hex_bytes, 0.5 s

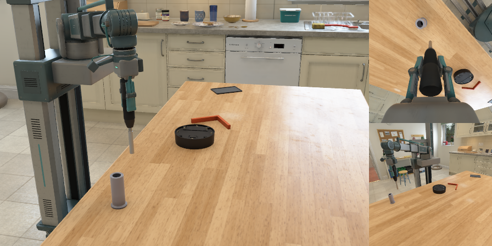R -166 384 1171, 2 100 -2, -45 3 89, 33. Base. Camera 674, -1 36 93, 100 2 0

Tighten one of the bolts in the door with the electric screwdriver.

344B7681388A7EA72DC21800800800
